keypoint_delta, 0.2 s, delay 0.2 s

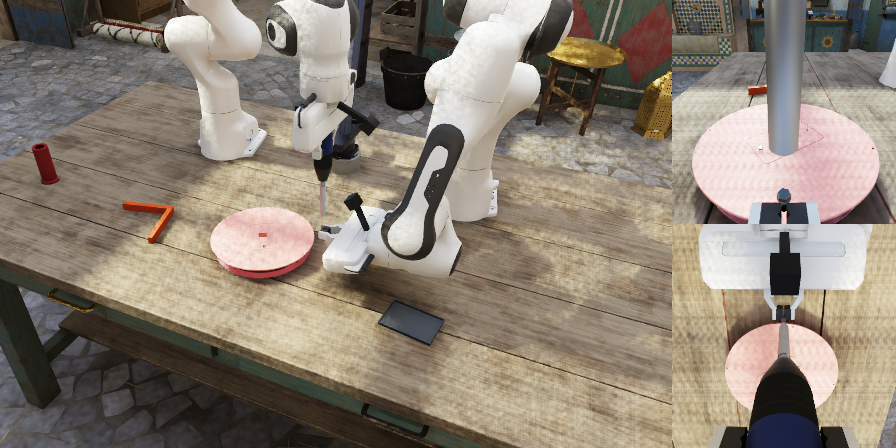R -15 536 987, -1 100 -1, -40 -1 -92, 37. L -7 741 982, -91 7 40, 40 0 92, 3. Camera 1603, 1 59 81, 100 -2 0

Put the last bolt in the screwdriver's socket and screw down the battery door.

R500520500486500467514501534 L500500500502500504498500496
